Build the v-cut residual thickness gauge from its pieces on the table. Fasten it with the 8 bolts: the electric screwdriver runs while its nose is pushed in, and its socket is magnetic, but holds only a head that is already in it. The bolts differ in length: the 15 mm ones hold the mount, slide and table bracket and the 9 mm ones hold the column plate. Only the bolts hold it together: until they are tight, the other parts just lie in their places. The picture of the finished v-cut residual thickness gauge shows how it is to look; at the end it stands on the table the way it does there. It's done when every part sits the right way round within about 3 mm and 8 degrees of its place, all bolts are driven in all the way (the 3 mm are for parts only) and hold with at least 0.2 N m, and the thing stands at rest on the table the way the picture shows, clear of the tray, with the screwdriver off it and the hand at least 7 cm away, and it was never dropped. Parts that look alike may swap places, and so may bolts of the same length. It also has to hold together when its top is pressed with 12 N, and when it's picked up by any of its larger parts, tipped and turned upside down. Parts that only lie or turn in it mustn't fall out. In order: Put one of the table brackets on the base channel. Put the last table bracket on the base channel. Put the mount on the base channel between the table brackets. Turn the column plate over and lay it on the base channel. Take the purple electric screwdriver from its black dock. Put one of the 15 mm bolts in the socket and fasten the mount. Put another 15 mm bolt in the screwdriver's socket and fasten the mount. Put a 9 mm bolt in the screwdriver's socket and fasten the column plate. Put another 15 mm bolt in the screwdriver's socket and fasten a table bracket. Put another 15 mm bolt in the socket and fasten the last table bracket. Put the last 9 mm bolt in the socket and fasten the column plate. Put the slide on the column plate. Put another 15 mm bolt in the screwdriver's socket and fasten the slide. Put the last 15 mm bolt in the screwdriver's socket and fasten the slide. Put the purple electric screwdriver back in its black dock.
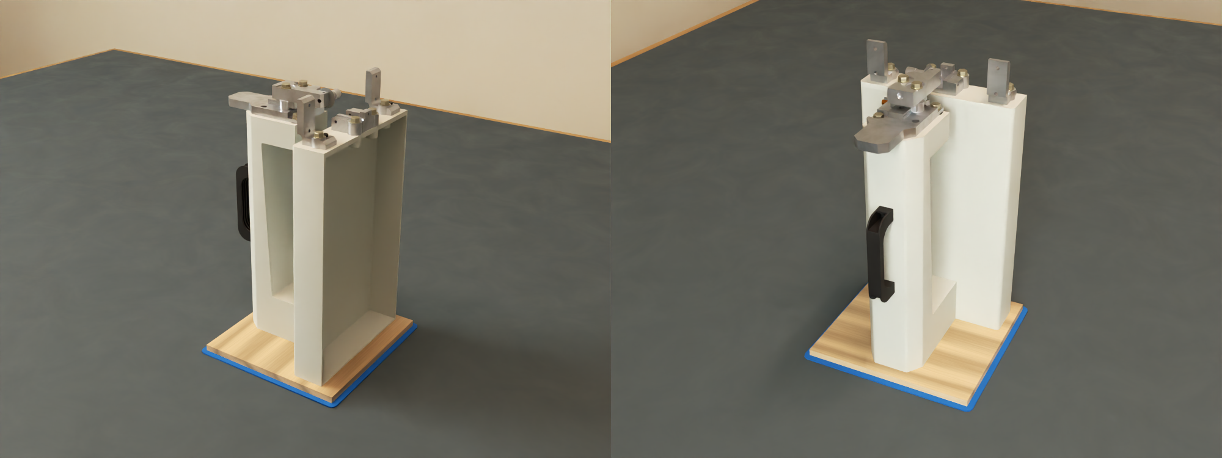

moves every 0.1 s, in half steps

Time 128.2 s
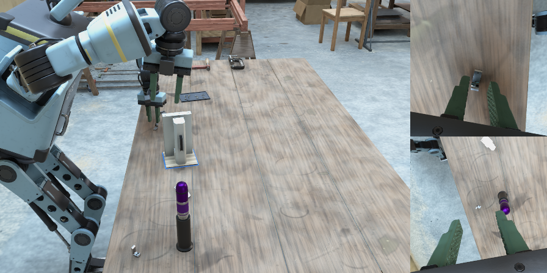C529 R474601480486599508599514499048e411574463 L443697637501600500404501529026e430612706

R472540407492564512491e467520471
R469552417492564512500
R469570429490564512493
R468588443490564512500e471562465
R472594457490562510494
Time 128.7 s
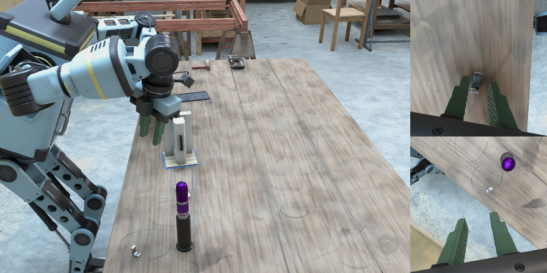C529 R466618459480597510578522442032e403584454 L443698637501600500404501529026e430612706

R473600471490562512500
R473602487490560512500 L500500500
R474604495488558511500e477550483
R478602497488558511500 Le502500498
R480600495490556512500
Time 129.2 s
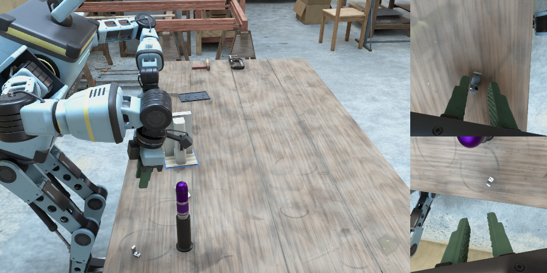C529 R459648455475596513527520406026e396597449 L443698637501600500404501529026e430613707

R480600495490556510500
R478610497488552511500
R480606499488550511500
R480606501488548511500e502530498
R480604501490546510500
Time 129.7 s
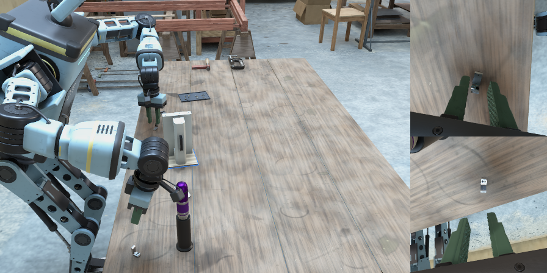C529 R453677455470594515479509403026e395604448 L443699637501600500404501529026e430613706

R480598501490540508500
R482588499490534508500
R486578501492526506500
R490560502496516504500
R494534502498508500500
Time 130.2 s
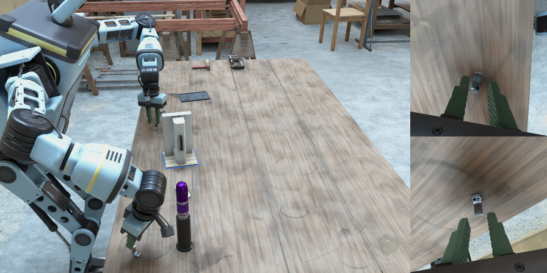C529 R449697455468594516456500410026e399608449 L443698637501600500404501529026e430613707

R496514502
hold
R500500500500500500500
hold
hold
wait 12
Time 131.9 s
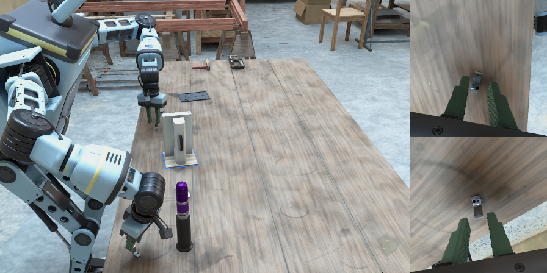C529 R449698455469594516455500411026e399609449 L443698637501600500404501529026e430613707

L502510502
L504526504
L504536504
L504534502
L502524500
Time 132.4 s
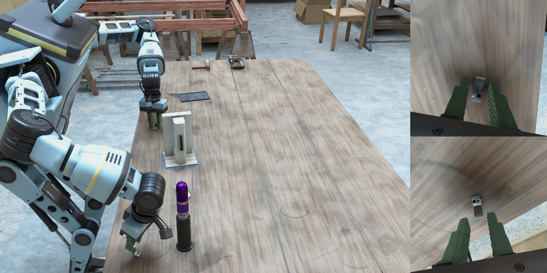C529 R449698455469594516455500411026e399609449 L444705637501600500404501529026e430617706

L500512500
hold
hold
L500500500500500500474
hold
hold
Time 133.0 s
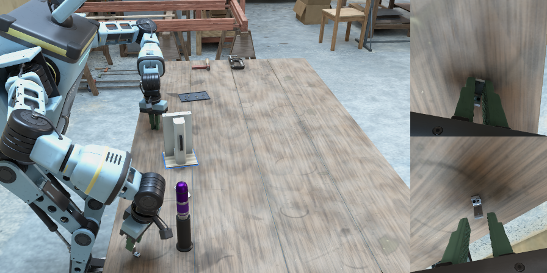C529 R449698455469594516455500411026e399609449 L444706637501600500404501529011e430618706

hold
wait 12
L500496500
L500482500
L500466498498500500500
L506456488490498498500
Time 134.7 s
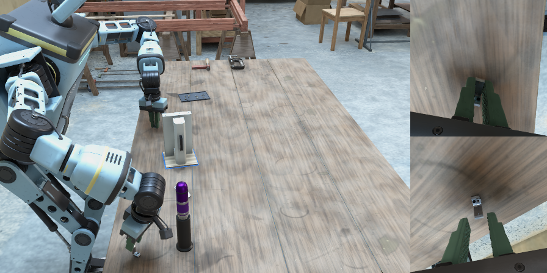C529 R449698455469594516455500411026e399609449 L444702637501600499404501529011e430616707

L517452477480494497500
L532444457466488495500e479482525
L540438444454486494500
L545434438448484494500
L545434438446484494500
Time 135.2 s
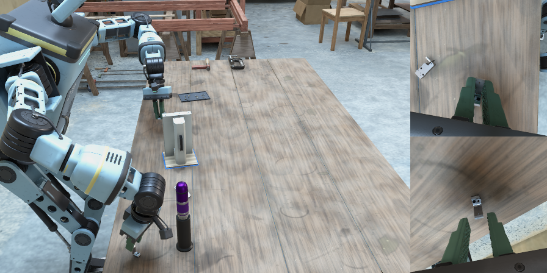C529 R449698455469594516455500411026e399609449 L452687626507594468402513517011e424613713

L543434440444484496500
L540436444444486498500
L540440444444486500500e486518511
L540442444444488500500
L540440444444488502500
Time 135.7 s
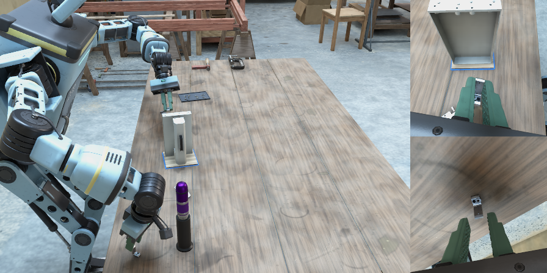C529 R449698455469594516455500411026e399609449 L463670610515567427402518495011e420617717

L540438442444490504500
L542440442444492504500
L544442442444494504500
L542450442448494504500
L542462444454496504500
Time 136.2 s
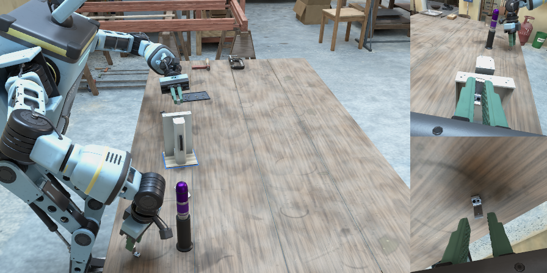C529 R449698455469594516455500411026e399609449 L475654595520525405402508482011e421636711

L540478448462498502500
L534496455468498503500
L523512469478498503500
L513520485488498501500
L504512494
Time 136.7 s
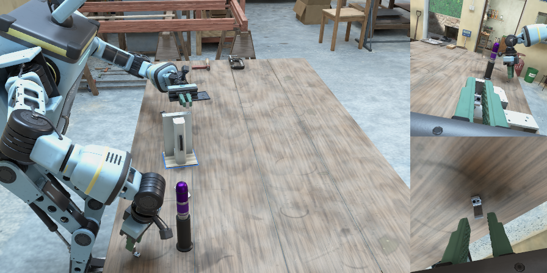C529 R449698455469594516455500411026e399609449 L483654585521501402402500479011e420656696

hold
L500500500
hold
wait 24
L500502500
L500508498
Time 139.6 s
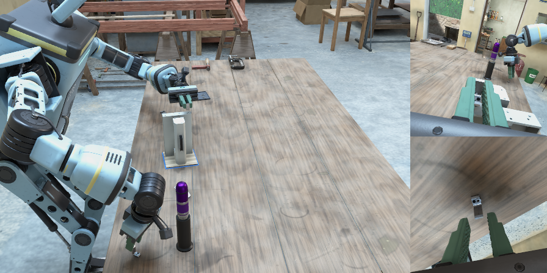C529 R449698455469594516455500411026e399609449 L483654585521501402402500479011e420657696

L500512498
L500512498
L500510498
L500510498
hold
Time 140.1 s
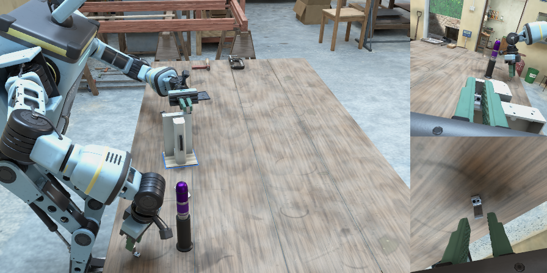C529 R449698455469594516455500411026e399609449 L483657584521501402402500479011e419659695

hold
hold
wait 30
L500500502500500500514
L500500502500500500506
hold
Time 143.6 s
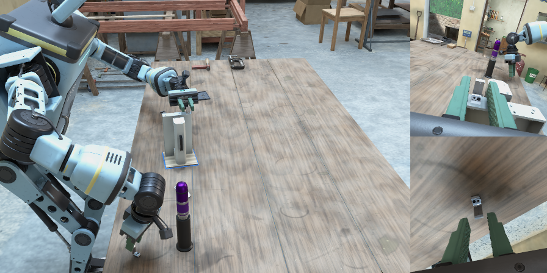C529 R449698455469594516455500411026e399609449 L483658585521501402402500479024e419659695

hold
hold
L498494510
L495486524
L495480534
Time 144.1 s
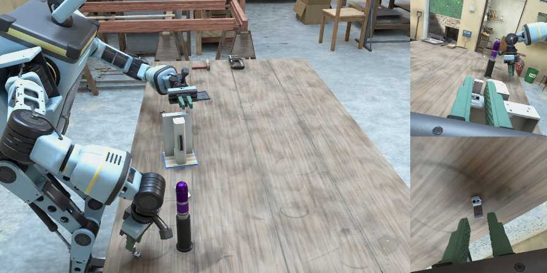C529 R449698455469594516455500411026e399609449 L482656587521501402402500479017e418658697

L495480534
L495486520
hold
hold
hold
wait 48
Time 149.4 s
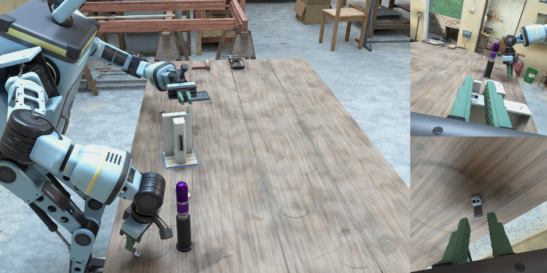C529 R449698455469594516455500411026e399609449 L482653591521501402402500479017e416656700

L500494506
L497484512502500498500
L493490524506502496500
L487506533512502495505
L478524551524504491500
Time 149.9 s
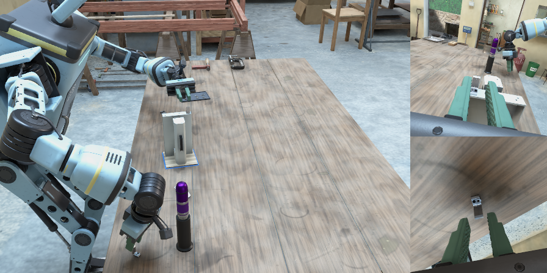C529 R449698455469594516455500411026e399609449 L480652596521505402402504480021e415653705

L467536567535508485503
L461546580543512482500e473434563
L458552588551516480505
L462552592553520480500
L462550590555524482505
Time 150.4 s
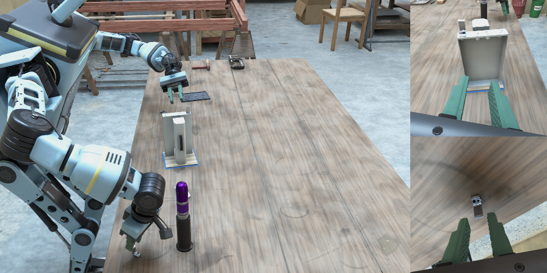C529 R449698455469594516455500411026e399609449 L470664617513541410403525497029e407637720

L462548588555528482500
L464548591555530482504
L464548591553534484500
L466546593553536488500
L466546595550536490500
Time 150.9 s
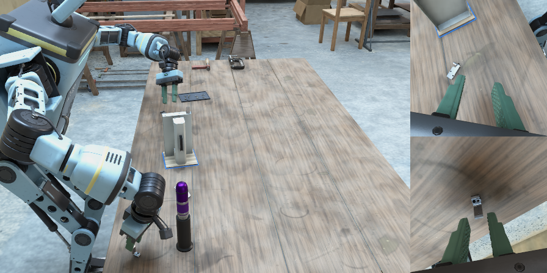C529 R449698455469594516455500411026e399609449 L460678644500581441414530542038e402627727

L464544597550538492500
L460544600548540496500e490480510
L460542600546540500505
L464544593540536502500
L469548579534530501500
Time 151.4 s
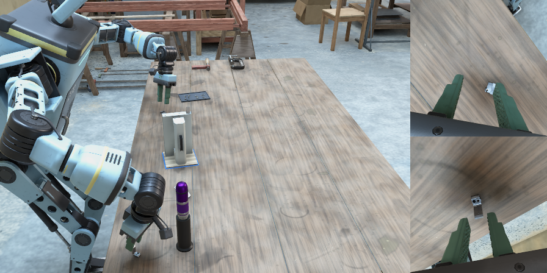C529 R449698455469594516455500411026e399609449 L451689668489597476434511574043e398623729

L478550553524522503497
L487546525514514503500
L496530508
L498512502
L500502502502500500500
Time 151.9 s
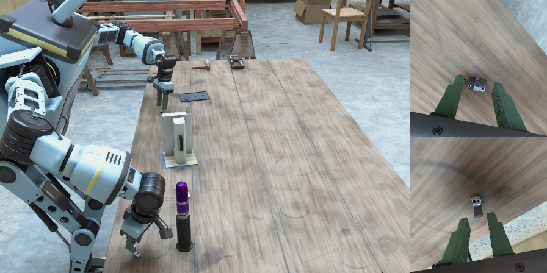C529 R449698455469594516455500411026e399609449 L447698675486598489442501582040e398625729

hold
hold
hold
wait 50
R498512500
R496530500
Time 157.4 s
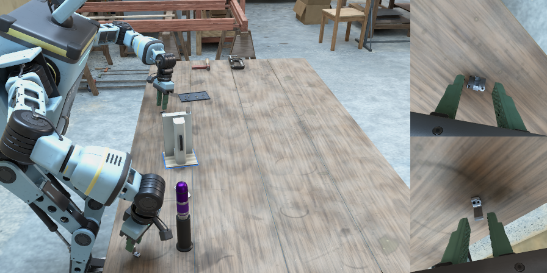C529 R449700455469594516455500411026e399609449 L447698675486599490442500582040e398625729

R494536500e506518502
R494532502
R496520500
R500508500
hold
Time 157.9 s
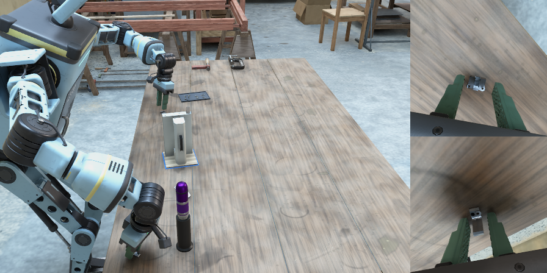C529 R448706455469594516455500411026e401612450 L447698675486599490442500582040e398625729

R500500502500500500475
hold
hold
hold
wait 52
R500494500
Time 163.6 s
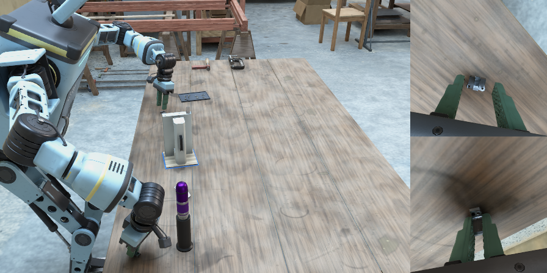C529 R448705455469594516455500411012e401612450 L447698675486599490442500582040e398625729

R500480500e484504495
R498460500500498498500
R488438501500490498500
R480420507502480494500
R470408511502474492500
